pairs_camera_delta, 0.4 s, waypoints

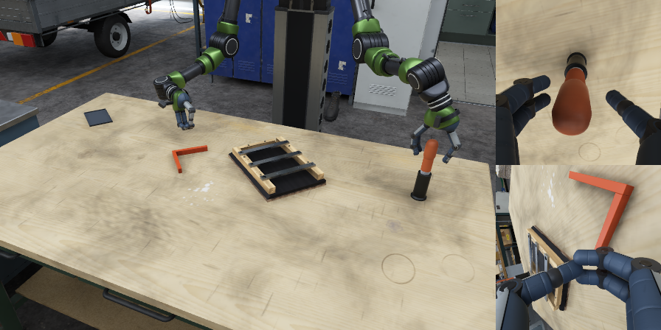R -210 -140 1496, 40 88 -25, -47 43 77, 0, tips 0 -4 129, 12 4 130, -12 3 130. L 541 -34 1188, 0 84 54, 76 35 -55, 64, tips 0 41 145, 12 -40 147, -12 -40 147. Base. Camera 764, 0 -85 -53

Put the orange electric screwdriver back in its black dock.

R: position x=+0 y=+0 z=+0 rotation rx=+0.0 ry=+0.0 rz=-0.1 thumb thumb_x=+0 thumb_y=+0 thumb_z=+0 index index_x=+0 index_y=-1 index_z=+0 middle middle_x=+0 middle_y=-1 middle_z=+0 | L: position x=+0 y=-59 z=-37 rotation rx=+0.3 ry=+0.4 rz=+0.6 grip=+1 thumb thumb_x=+0 thumb_y=+0 thumb_z=+0 index index_x=+0 index_y=+0 index_z=+0 middle middle_x=+0 middle_y=+0 middle_z=+0 | base forward=+0 left=+0 turn_left=+0.0
